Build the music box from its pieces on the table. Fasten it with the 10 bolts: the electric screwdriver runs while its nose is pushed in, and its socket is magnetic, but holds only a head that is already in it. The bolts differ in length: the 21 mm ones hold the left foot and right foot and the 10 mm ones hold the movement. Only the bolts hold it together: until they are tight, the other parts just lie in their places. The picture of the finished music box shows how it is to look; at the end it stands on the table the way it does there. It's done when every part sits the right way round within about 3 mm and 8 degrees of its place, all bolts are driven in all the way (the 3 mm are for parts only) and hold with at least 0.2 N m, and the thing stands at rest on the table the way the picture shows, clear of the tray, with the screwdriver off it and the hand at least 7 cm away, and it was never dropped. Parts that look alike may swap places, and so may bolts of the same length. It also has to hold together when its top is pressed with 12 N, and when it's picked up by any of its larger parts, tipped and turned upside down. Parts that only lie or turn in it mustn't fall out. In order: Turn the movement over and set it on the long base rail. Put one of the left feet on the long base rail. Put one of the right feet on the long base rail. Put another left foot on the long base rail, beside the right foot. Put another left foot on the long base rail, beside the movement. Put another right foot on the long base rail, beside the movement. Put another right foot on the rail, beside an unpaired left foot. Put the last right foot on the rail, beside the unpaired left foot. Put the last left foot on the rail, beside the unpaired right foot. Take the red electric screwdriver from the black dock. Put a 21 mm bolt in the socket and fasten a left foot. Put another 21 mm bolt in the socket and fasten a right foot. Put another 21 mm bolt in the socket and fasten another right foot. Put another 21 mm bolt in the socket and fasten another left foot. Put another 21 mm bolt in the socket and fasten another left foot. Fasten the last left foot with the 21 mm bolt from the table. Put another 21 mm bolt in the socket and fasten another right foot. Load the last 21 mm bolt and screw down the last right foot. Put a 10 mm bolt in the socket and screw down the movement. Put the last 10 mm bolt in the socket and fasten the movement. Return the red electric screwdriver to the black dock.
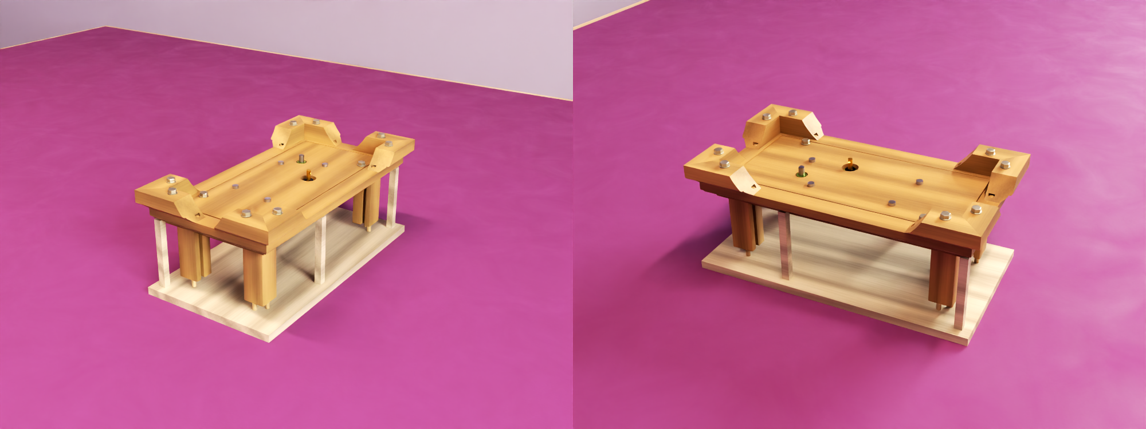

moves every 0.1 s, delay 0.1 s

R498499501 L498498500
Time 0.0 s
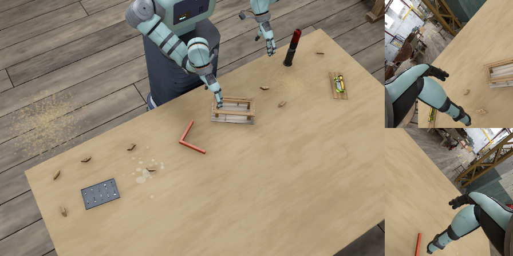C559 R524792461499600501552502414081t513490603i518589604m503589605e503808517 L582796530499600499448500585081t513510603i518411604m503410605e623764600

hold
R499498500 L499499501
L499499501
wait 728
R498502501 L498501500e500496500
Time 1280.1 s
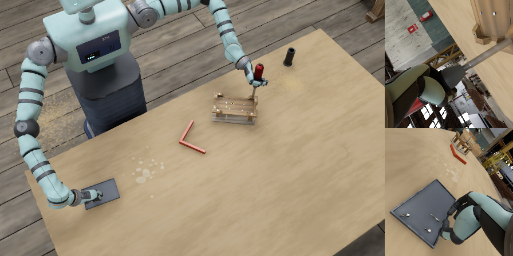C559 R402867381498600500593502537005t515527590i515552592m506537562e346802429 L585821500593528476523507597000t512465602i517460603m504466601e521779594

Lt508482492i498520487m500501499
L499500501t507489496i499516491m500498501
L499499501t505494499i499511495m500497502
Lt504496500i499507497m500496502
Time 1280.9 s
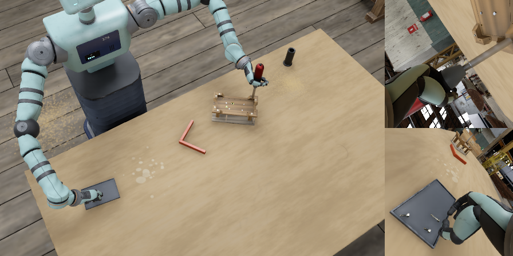C559 R402867381498600500593502537005t515527590i515552592m506537562e346802429 L585821500593528476523507597000t513470604i517458605m504461603e521779594

Lt501498500i500503499
Lt501498500m500499501
L499500501500500500500i499503499
L498500501502501502500t501498500
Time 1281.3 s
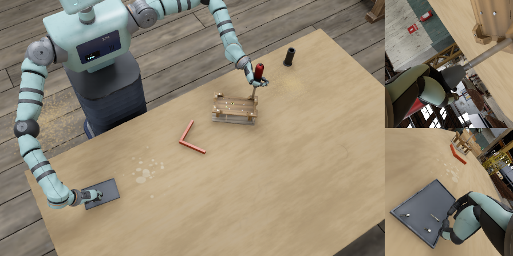C559 R402867381498600500593502537005t515527590i515552592m506537562e346802429 L585821500593528476523507597001t513471604i518457605m504459604e521779594

L498500501504501504500i500502499
L499500500505501505500
L499501501505502505500
L499500502505502505500
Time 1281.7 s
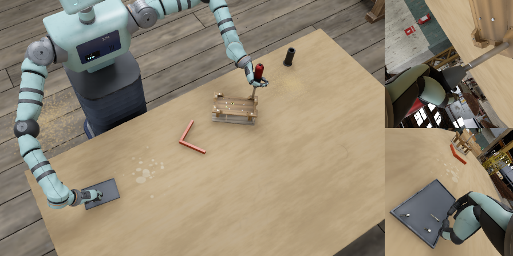C559 R402867381498600500593502537005t515527590i515552592m506537562e346802429 L585822500590535476525502597002t513472604i518456605m504459605e521775593

L498500502505502505500m500499500
L498499502505501505500
L499499502505501504500t499498499
L499499502503501502500
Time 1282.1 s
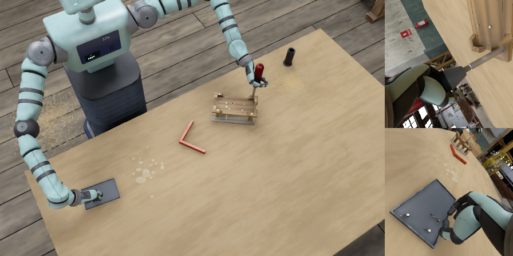C559 R402867381498600500593502537005t515527590i515552592m506537562e346802429 L585823500587544477526497596003t514472604i518456605m504458605e522771591

hold
Lt499498500
hold
Lt499496500i500504499m500501500
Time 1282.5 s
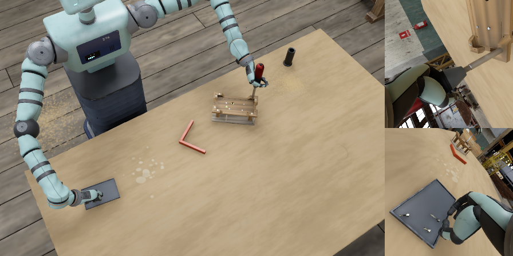C559 R402867381498600500593502537005t515527590i515552592m506537562e346802429 L585823500586545478527496596003t513472604i518456605m504458605e522769590

Lt501485495i499510496m500504498
Lt502474489i498518492m500508496
Lt503469484i498522488m501509495
Lt502475487i498522488
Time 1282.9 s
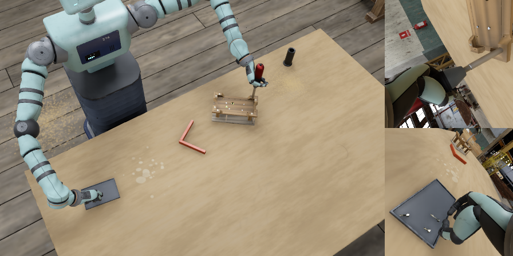C559 R402867381498600500593502537005t515527590i515552592m506537562e346802429 L585823500586545477527496596000t514465602i518458605m503463602e522769590

Lt502478489i498521488
Lt503480490i498521488m501503498
Li498522487
hold
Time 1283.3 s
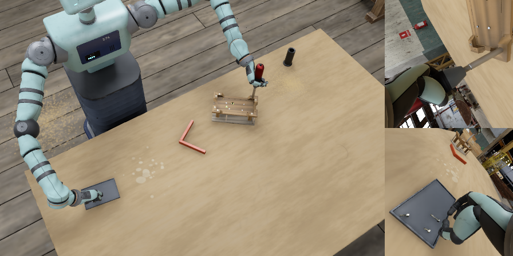C559 R402867381498600500593502537005t515527590i515552592m506537562e346802429 L585823500587545477527496596000t513463601i517458604m504465601e522769590

hold
Lt502479490
hold
hold
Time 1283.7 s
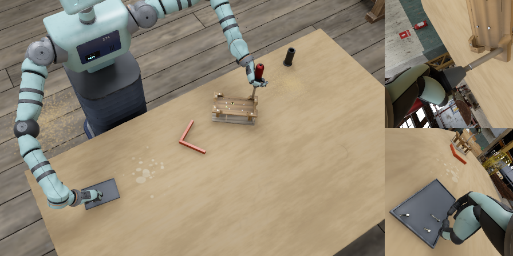C559 R402867381498600500593502537005t515527590i515552592m506537562e346802429 L585823500587545477527496596000t513464601i517458604m504465601e522769590

hold
hold
hold
hold
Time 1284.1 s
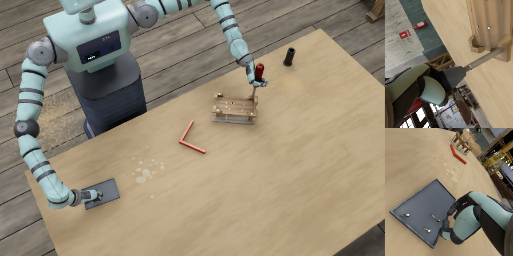C559 R402867381498600500593502537005t515527590i515552592m506537562e346802429 L585823500587545477527496596000t513464601i517459604m504465601e522769590

hold
L493498503500500496500
L487498503500500490500
L483498503500500487500
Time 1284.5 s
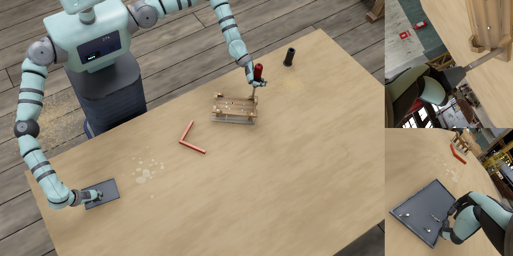C559 R402867381498600500593502537005t515527590i515552592m506537562e346802429 L583822500589540477527496596000t513464601i517459604m504465601e521770591

L483498503499501486500t502480490
L483499503499501486500
L482500503499500486500
L483500504499500485500i498522487
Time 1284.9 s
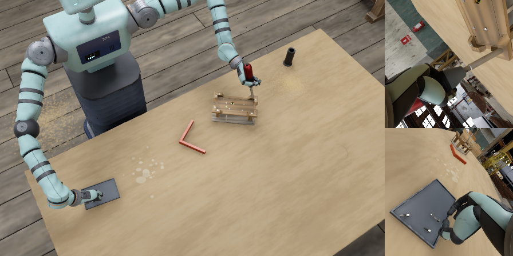C559 R402867381498600500593502537005t515527590i515552592m506537562e346802429 L577821501595520476526492596000t513464601i517459604m504465601e521771593

L484500503499500485500
L489499502500500490500
L495497502
R499498501 L496495502
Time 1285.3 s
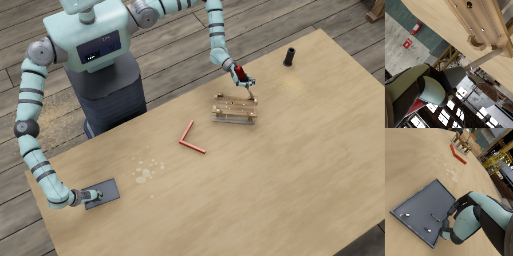C559 R402867381498600500593502537005t515527590i515552592m506537562e346802429 L571821501597503476524489596000t513464601i517459604m504465601e521775594

L496493502t502480491
L495493502
L494494501
L495496501
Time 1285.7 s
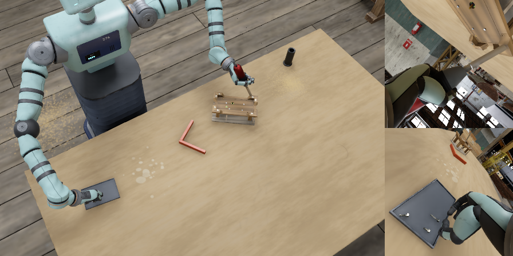C559 R402867381498600500593502537005t515527590i515552592m506537562e346802429 L570819502597503476524489596000t513464601i517459604m504465601e520773595

hold
hold
hold
hold
hold
hold
hold
hold
hold
Lt502480491
Li498522486
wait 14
Lt502480491
hold
hold
hold
hold
hold
hold
hold
hold
Li498522486
hold
hold
hold
hold
hold
hold
hold
Lt502481491
hold
hold
hold
hold
hold
hold
hold
L497493501
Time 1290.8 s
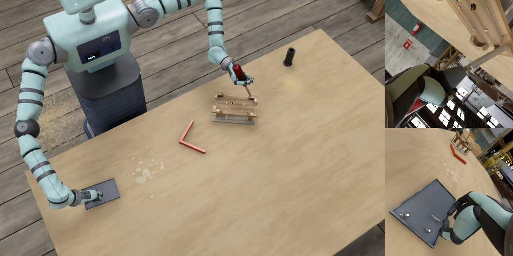C559 R402867381498600500593502537005t515527590i515552592m506537562e346802429 L569819502597503476524489596000t513464601i517460603m504466601e520772595

L495487500
L495488500t501481492
hold
hold
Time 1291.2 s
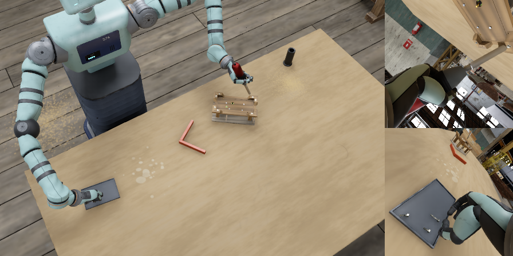C559 R402867381498600500593502537005t515527590i515552592m506537562e346802429 L568816502597503476524489596000t512464601i517460603m504466601e520770595

L499497501
hold
hold
hold
hold
hold
hold
hold
hold
hold
hold
hold
Li498523485
hold
hold
hold
hold
hold
hold
hold
hold
hold
hold
hold
hold
hold
hold
hold
hold
Lt502481492
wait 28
R499503504500498500500 L493496497499501502500
R499509507500496500500 L486495493499503505500
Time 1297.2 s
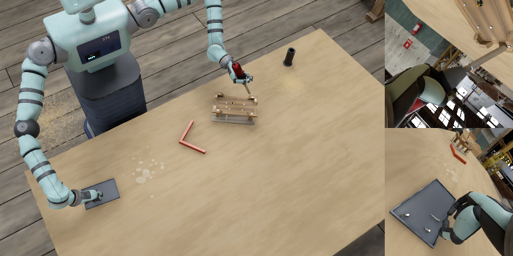C559 R402867381498600500593502537005t515527590i515552592m506537562e346802429 L568816502597503476524489596000t512465602i517460603m504466601e520770595

R498510507500496500500 L478495488499505509500
R498509505 L472495484498507513500
R498508504500499500500 L470497482498509515500
R499507503i500499500 L471500483498509515500
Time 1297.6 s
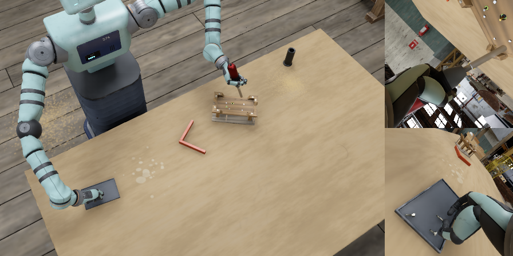C559 R402871383498600500591502541005t515527590i515552592m506537562e347804430 L560816496594514469532494595000t512465602i517460603m504466601e520768594

R499504502t500501500 L474501484497509515500
R499501501t500503499i501497499m500500498 L475502484497510516500
R500500502t500504499i501496498m500500497 L476503484497510516500
L477503485498509515500
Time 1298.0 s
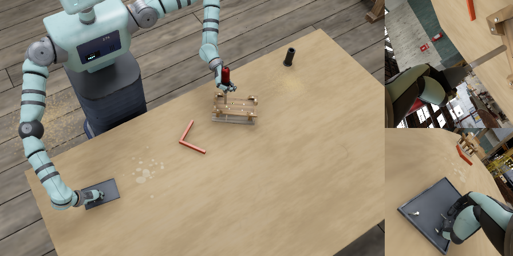C559 R402874384498600500591502542004t515528590i515551591m506537562e348806431 L548818488584533456544507589000t512465602i517460603m504466601e520770594

R500499502m500500497 L477503486498509515500
R500499502t500502500i500499500m500500497 L477504486497510516500
R500500502i500499500 L478504486497510516500
R500500502t500502500i500499501m500500497 L479505487498510516500
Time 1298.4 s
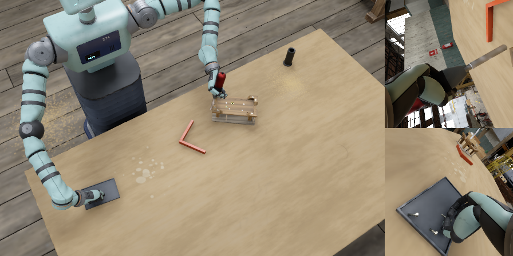C559 R402874384498600500591502542000t515531589i516548589m506537558e349806431 L538821480567548444553521582000t512465602i517460603m504466601e522775592

R500500502i500499501 L479506486498510516500
Rt500502500i500499501m500500498 L478507486497509515500t502481492
Ri500499501m500501498 L478507486497509515500
L478507487498509515500
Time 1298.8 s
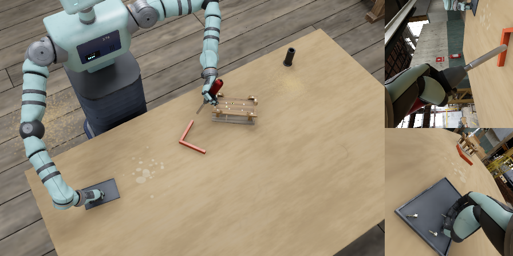C559 R403874384498600500591502542000t515533589i516545589m506537555e349806431 L528825474546559434557537573000t512465602i517460603m504466601e523785590

Rt500502499i500499500 L478508486498509515500
Ri500499500 L478509485498510515500
L477510485497510515500
Rt500502500 L476512485497509515500
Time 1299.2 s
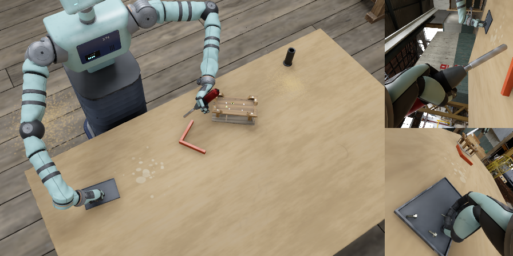C559 R403874384498600500591502542000t515533589i516545589m506538554e349806431 L518830467522565427557553563000t512465602i517460603m504466601e523797584

Rm500500501 L475514483498509515500e493535480
L474516482498509515500
R498499501 L474518482498508514500i498523484
R498497501 L474520481498508513500
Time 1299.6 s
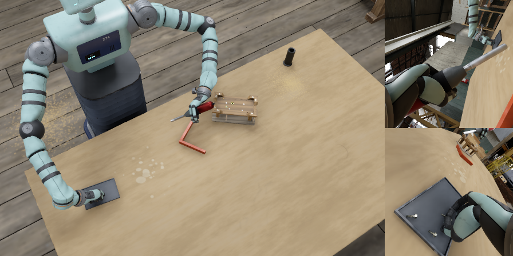C559 R403874384498600500591502542000t515533589i516545590m506538554e349806431 L506838459496563423551568553000t512465602i517460603m504466601e519813576

R499495501i500498500 L477517484499506510500
R500492502t501502499 L482512488499504506500i498522485
R499489502i501497499 L489507495500502503500
R498488502t501503499m500500499 L496501500
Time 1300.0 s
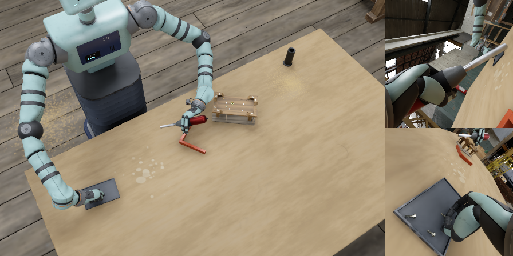C559 R403873384498600500591502542000t515534589i516545591m506538554e347805430 L496846451479559422544577547000t512465602i517461603m504466601e514824567

R499489502
R500490501t500503499
R500492501i500497498
hold
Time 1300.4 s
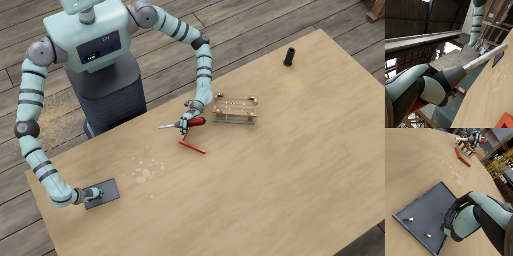C559 R403869384498600500591502542000t515534590i517545591m506538554e345803430 L495847451478559423543577547000t512465602i517461603m504466601e513825566

hold
hold
hold
hold
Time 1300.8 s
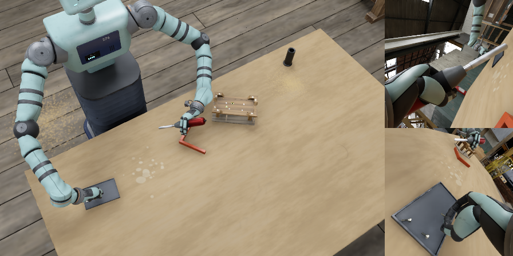C559 R403868384498600500591502542000t515534590i516545591m506538554e345803430 L495847451478559423543577547000t512465602i517461603m504466601e513825566

R499498501
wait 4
R501497505499499499500i501496498
R506494513499497499500
R512491523499495499500 L499497501500500499500
